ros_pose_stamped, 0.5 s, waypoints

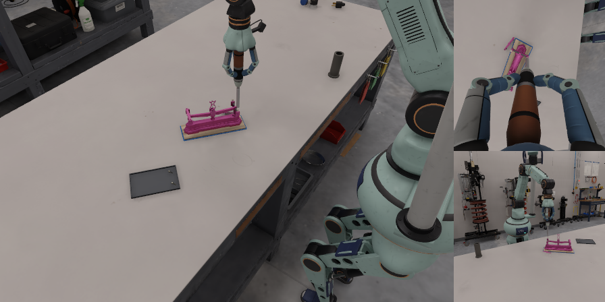R 499 41 242, -2 1 -100, -74 67 2, 23, tips 0 -25 144, 15 7 142, -15 7 143. Base. Camera -11 782 836, 41 -55 -73, -80 -60 -1
pose: {position: {x: 0.4993, y: 0.0414, z: 0.2425}, orientation: {x: 0.407, y: -0.913, z: -0.006, w: 0.007}}
gripper: {position: 0.0227}
thumb: {thumb_x: 0.0000, thumb_y: -0.0253, thumb_z: 0.1444}
index: {index_x: 0.0145, index_y: 0.0072, index_z: 0.1420}
middle: {middle_x: -0.0149, middle_y: 0.0072, middle_z: 0.1425}
base: {forward: 0.0000, left: 0.0000, turn_left: 0.000}

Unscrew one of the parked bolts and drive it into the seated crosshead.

pose: {position: {x: 0.5007, y: 0.0437, z: 0.2533}, orientation: {x: 0.187, y: -0.982, z: -0.003, w: 0.005}}
gripper: {position: 0.0074}
thumb: {thumb_x: -0.0010, thumb_y: 0.0027, thumb_z: 0.1284}
index: {index_x: 0.0012, index_y: -0.0085, index_z: 0.1310}
middle: {middle_x: 0.0023, middle_y: -0.0146, middle_z: 0.1264}
base: {forward: 0.0000, left: 0.0001, turn_left: 0.000}
